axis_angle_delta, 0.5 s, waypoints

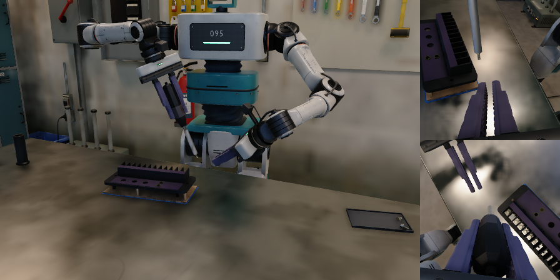R 440 -47 251, -5 36 -93, 60 -73 -32, 33. L 442 83 108, -37 -73 -58, -93 27 24, 9. Base. Camera 1460 332 495, -92 -25 -29, -26 97 0

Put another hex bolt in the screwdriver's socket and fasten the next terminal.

right position: 0.8 -8.4 0.4; rotation: -0.51 0.12 -0.85 32.8; gripper: 0.0
left position: 0.8 11.7 -0.7; rotation: 0.88 0.23 0.42 20.5; gripper: 1.0
base: 0.0 0.0 0.0
